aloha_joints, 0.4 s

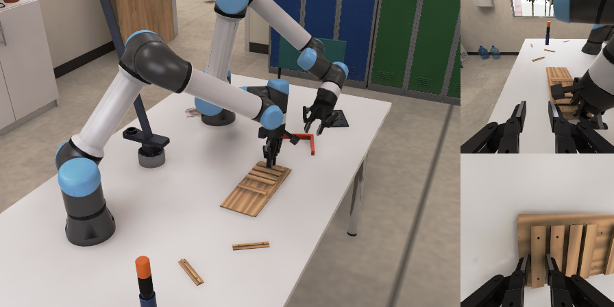R joints 48 39 83 113 98 49, 428 143 37, 1 -19 -98, -1 -98 19, 25. L joints -18 13 117 97 31 52, 553 225 161, -1 -90 -43, -100 1 0, 36. Camera 1014 -1300 1013, -40 76 -52, 89 45 -2
[-0.321, 0.232, 2.050, 1.686, 0.546, 0.904, 0.42, 0.841, 0.682, 1.443, 1.976, 1.711, 0.860, 0.30]

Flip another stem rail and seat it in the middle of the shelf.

[-0.321, 0.232, 2.049, 1.686, 0.546, 0.904, 0.42, 0.841, 0.678, 1.440, 1.970, 1.710, 0.860, 0.30]
